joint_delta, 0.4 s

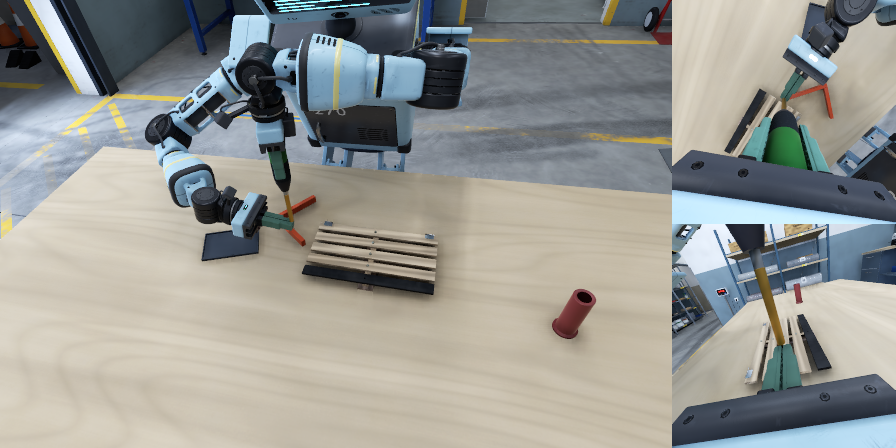R joints 76 52 -67 106 145 -39 91, 460 -78 105, 1 99 -15, 100 -1 0, 1. L joints 140 1 -87 81 109 -96 10, 460 -67 276, 0 0 -100, -94 -33 0, 37. Torso joints 358. Base. Camera 1078 236 767, -68 -21 -70, -23 97 -7

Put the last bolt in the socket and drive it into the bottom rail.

R494498501496503498494499 L489500509505487495368463 T503 B500500500
